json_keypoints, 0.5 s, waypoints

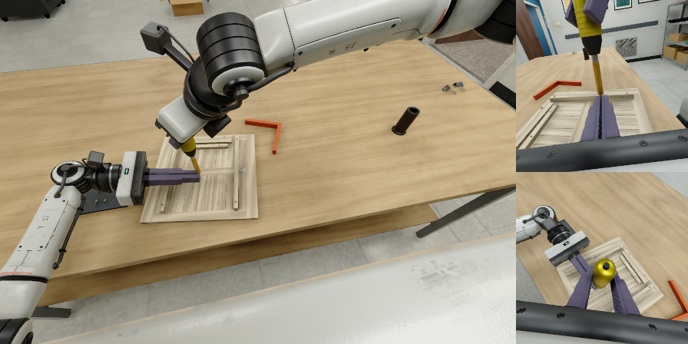R 481 71 221, 44 41 -80, 68 -73 0, 32. L 478 81 78, 0 -97 -26, -100 0 0, 2. Base. Head -12 55. Camera 141 -15 540, 56 -12 -82, -21 -98 0
{"right": {"points": [427.3, 21.9, 316.1, 462.7, 90.4, 220.5, 498.4, 52.1, 220.6]}, "left": {"points": [478.8, 196.6, 109.2, 467.5, 80.8, 77.8, 489.1, 80.8, 77.7]}, "base": [0.0, 0.0, 0.000], "head": [-0.210, 0.959]}

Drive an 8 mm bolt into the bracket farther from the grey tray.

{"right": {"points": [425.8, 22.3, 315.3, 474.2, 77.6, 220.0, 487.2, 62.4, 219.9]}, "left": {"points": [479.1, 196.7, 109.2, 468.4, 80.9, 77.9, 488.9, 80.8, 77.8]}}
